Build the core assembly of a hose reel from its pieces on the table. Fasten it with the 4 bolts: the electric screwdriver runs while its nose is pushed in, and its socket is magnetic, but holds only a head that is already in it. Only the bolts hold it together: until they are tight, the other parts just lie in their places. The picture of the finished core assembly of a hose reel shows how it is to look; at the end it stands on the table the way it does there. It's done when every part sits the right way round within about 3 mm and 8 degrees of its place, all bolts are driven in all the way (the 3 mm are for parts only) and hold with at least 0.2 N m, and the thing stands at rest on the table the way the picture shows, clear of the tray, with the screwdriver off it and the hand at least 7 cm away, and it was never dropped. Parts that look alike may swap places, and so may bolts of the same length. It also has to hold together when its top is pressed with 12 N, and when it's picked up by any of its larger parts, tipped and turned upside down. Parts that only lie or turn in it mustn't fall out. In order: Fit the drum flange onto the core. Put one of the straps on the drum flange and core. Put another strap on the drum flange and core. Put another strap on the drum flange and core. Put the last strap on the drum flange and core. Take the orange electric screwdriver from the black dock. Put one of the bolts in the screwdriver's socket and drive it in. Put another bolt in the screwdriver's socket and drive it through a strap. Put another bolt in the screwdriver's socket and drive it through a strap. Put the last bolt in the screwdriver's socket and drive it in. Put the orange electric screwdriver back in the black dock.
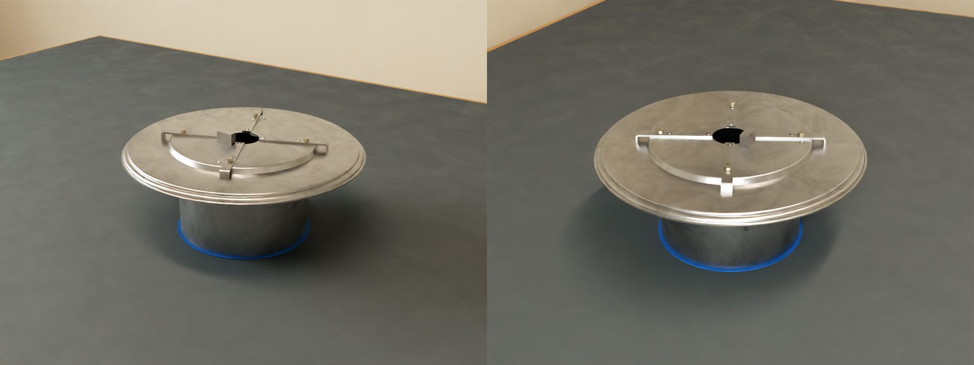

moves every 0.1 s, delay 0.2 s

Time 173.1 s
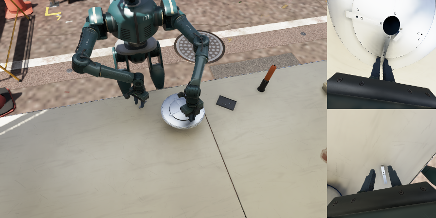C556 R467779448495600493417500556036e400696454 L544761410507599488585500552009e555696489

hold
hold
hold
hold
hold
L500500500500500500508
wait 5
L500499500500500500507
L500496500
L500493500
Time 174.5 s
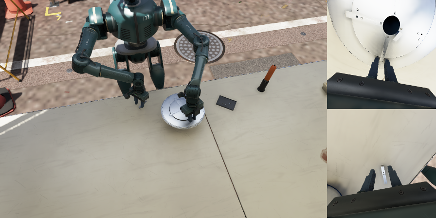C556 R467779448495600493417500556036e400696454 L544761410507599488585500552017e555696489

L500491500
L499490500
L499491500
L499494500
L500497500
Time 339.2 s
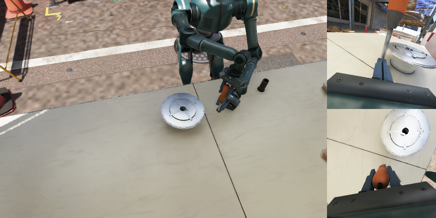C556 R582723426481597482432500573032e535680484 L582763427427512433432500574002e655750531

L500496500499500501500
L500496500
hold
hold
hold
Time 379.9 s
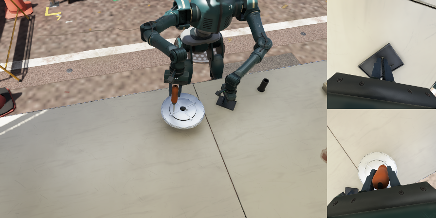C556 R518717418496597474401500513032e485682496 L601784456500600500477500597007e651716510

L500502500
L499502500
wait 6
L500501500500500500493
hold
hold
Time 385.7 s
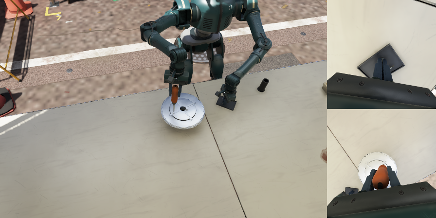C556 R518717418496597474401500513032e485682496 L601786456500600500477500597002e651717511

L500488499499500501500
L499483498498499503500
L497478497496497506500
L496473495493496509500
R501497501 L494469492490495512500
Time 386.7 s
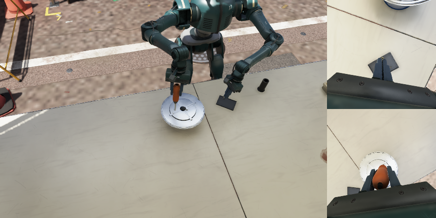C556 R521714419496597475401500516032e486680496 L597762451474594476463513592002e666711513

R545490506501514500500 L486478477489493518500
R549496506500515500500 L484486471489494519500
R549500505500515500500 L483495470489494519500
R548502505500515499500 L485503472489494520500
R548503506500514500500 L488513477489495520500
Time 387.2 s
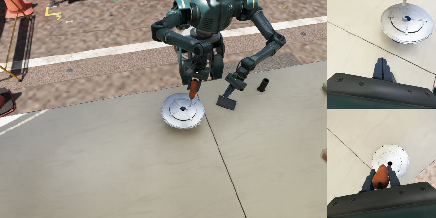C556 R543709421490597477408500538032e500676490 L590750439450574455447516584002e672714516

R548505506500514500500 L490522482489496520500
R546507506500514500500 L492526488490496520500
R544510506499514500500 L494530492491497520500
R540514506499513500500 L496529493491497519500
R532517505499510500500 L497526493492497516500e471543521
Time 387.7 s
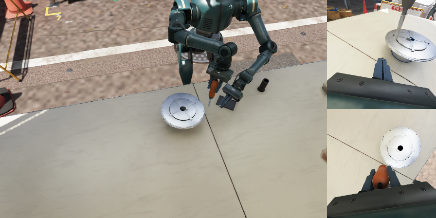C556 R568712424485597481421500561032e520675485 L584759429433543439436509577002e668731521

R525519503499508500500 L497523494494498514500
R515517502499506500500 L498517497495499510500
R509515502 L499512499496499506500
R504509501500501500500 L499505499498499503500
R501505500
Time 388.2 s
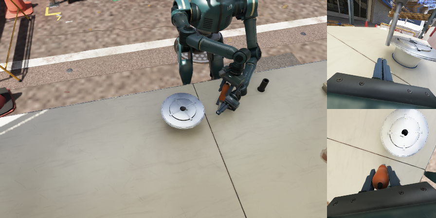C556 R581721425481597482432500573032e535679484 L583771427427518434433500574002e653750531

R500502500
hold
hold
hold
hold
hold
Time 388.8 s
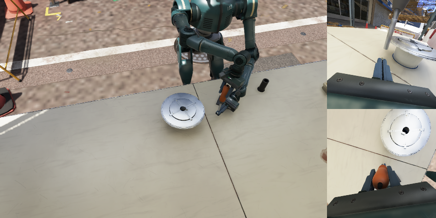C556 R582724426481597482432500573032e535680484 L583771426427516433432500573002e650752532

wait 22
L500499501
L500498501
L500496500
L500494499
L500493499
L500492500
L499492500
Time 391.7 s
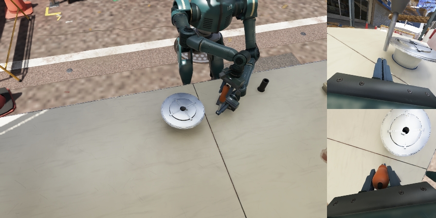C556 R582724426481597482432500573032e535680484 L583770426427516433432500573002e652752532

L499493500
L499494500
L500495500
L500495500
L501494500
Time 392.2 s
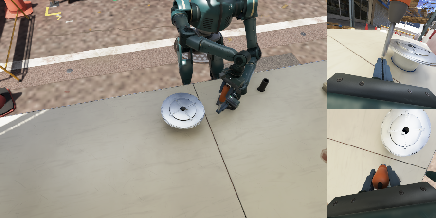C556 R582724426481597482432500573032e535680484 L582766426428516433432500573002e654750531

L500495500
L500496500
L500495500
hold
L500495500
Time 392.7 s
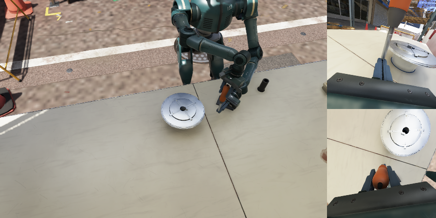C556 R582724426481597482432500573032e535680484 L583764426428516433432500573002e655749530

L500495501
L500495501
L500495500
hold
L499496500
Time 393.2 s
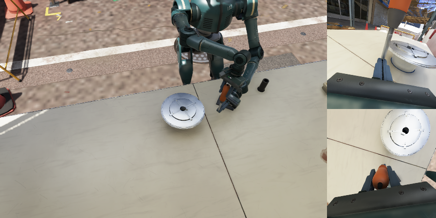C556 R582723426481597482432500573032e535680484 L583764426428517433432500573002e657748530

L499496500
R500503501501500500500 L499496501
L500496501
hold
hold
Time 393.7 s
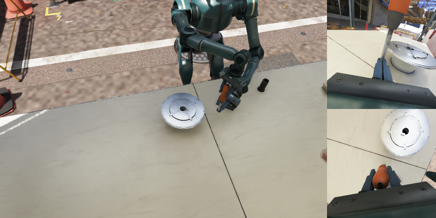C556 R582723425481596482432500574032e535680484 L582763426428517433432500573001e657748530

R500503500
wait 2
L499500500
L499503500
L499503501
L500503501
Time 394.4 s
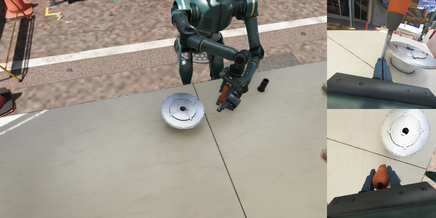C556 R582723425481596482432500574032e536680484 L583763426428516433432500573001e657748530

hold
hold
hold
hold
hold
hold
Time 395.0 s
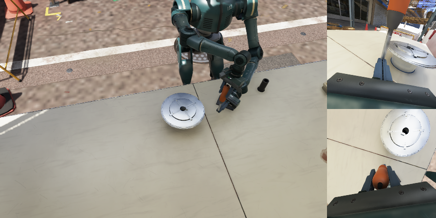C556 R582724425481597482432500574032e536680484 L582764426428516433432500573001e656749530

hold
hold
hold
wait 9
L500500500500500500514
L500500500500500500509
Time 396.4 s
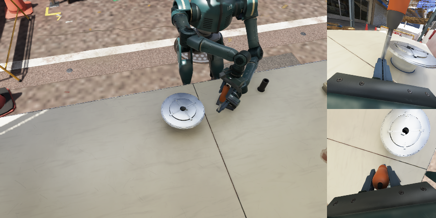C556 R582724425481597482432500573032e536680484 L582764426428516433432500573001e656749530

hold
hold
hold
L501501501
L502501502
L504501503
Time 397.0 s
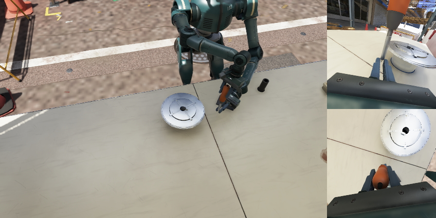C556 R582724425481597483432500573032e536680484 L582764426428516433432500573010e656749530

L505501504
L506503506
L505504506
L505505506
L505504504
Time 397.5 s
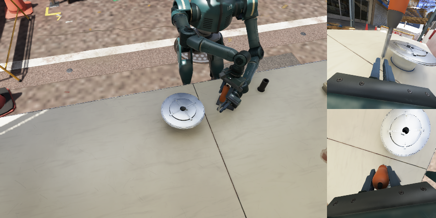C556 R582724425481597483432500573032e536680484 L584765428428516433432500573010e658750532

L503503503
L501501502
hold
hold
L500501500
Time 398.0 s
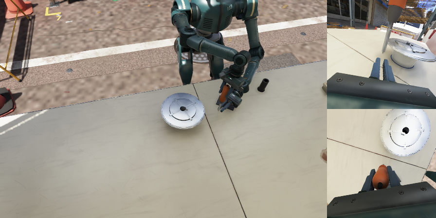C556 R582724425481597483432500573032e535680484 L586766430428516433432500573010e660751534

hold
L500500500
hold
hold
hold
hold
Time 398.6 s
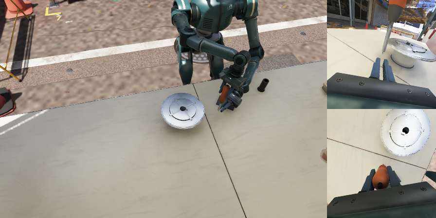C556 R582724425481597483432500573032e536680484 L586767430428516433432500573010e659751534

hold
hold
hold
hold
hold
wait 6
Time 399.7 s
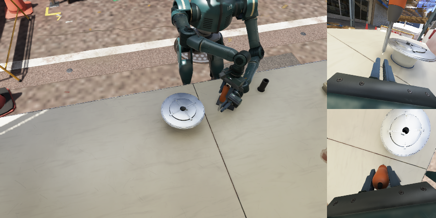C556 R582724425481597483432500573032e536680484 L586767430428516433432500573010e659751534

hold
hold
hold
hold
hold
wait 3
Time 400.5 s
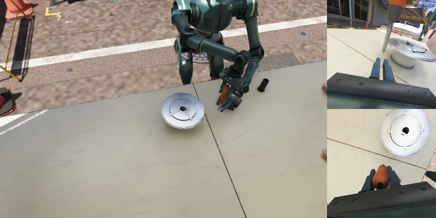C556 R582724425481597483432500573032e536680484 L586767430428516433432500573010e659751534

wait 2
R498496499500498500500 L503499503
R494492498500496500500 L507498508501500500503
R488487496500493500500 L510499512506499500503
R483483495501491500500 L511500514512498501496
R481484494501490499500 L509502513515497502500e533473493
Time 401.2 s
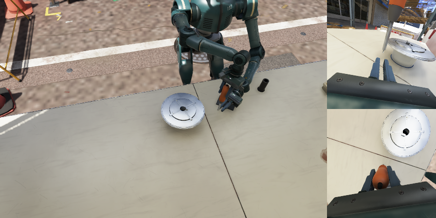C556 R581723425482597482430500572032e534680484 L588766432428516433432499573013e662751535

R482486495500491499500 L506503512517496502500e522480495
R483488495500491500500 L504503511518496502500
R479488495500489500500 L504504512522494502500
R473487492500487500500 L504506513528490503500
R467486490500485500500 L503507514532486502500
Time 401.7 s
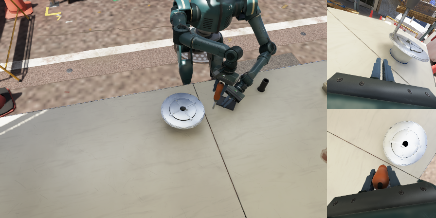C556 R572715422485597480419500559032e526677484 L592767438431532435428479567007e675742533

R465487490500485500500 L503508514532485502500
R465489490500485500500 L504508514532483501500
R465493490500485500500 L503507515531481500500
R468498490499485500500 L503506516530479499500e490491486
R471503491499486500500 L504508516529478498500
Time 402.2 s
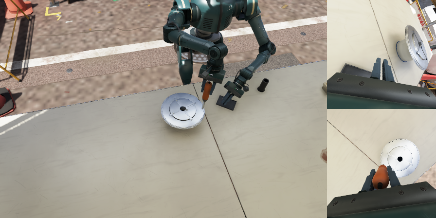C556 R555709417491597477407500536032e513675486 L594771445444563446418450528007e674742532

R477507493499489501500 L504507516528477496500
R484511495500493501500 L505506517527475495500
R491512497500496500500 L505505517525474494500
R497510499 L505506517523473492500
R500506500 L504505516521473491500
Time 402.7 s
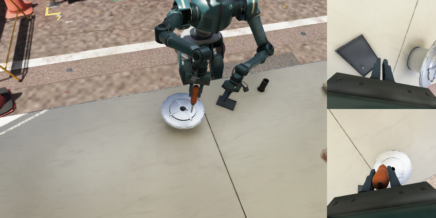C556 R541712413496597475401499515032e504678488 L596775454466588467417455467007e667738525

R500504500 L504505516519473490500
R499503500 L504506515516475490500
L503508513513479490500
L503509510509485492500
L501509506505491496500
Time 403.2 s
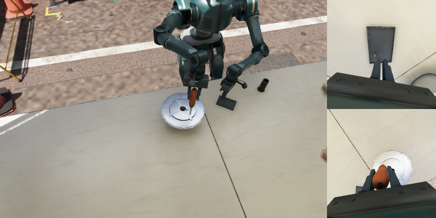C556 R540716413496597474401500513032e502680488 L599778462491599491441488420007e656735519

L501509503502495498500
L500507501
L500504500
hold
hold
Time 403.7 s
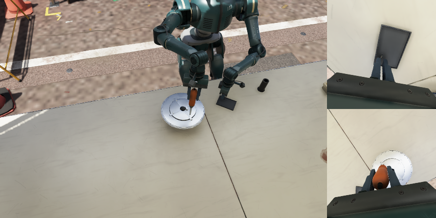C556 R540716413496597475401500513032e502680488 L599782465500600500455500411007e651735519

hold
hold
hold
hold
hold
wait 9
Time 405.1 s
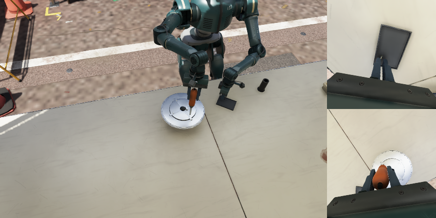C556 R540716413496597474401500513032e502680488 L599782465500600500455500411007e651735519

hold
hold
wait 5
R501500501
R501502501
R500504501
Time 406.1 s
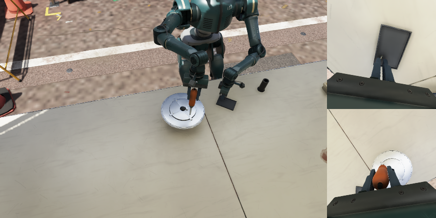C556 R540716413496597474401500513032e502680488 L599782465500600500455500411007e651735519

R499504501
R499505501
R500505501
R500504501
R500503500
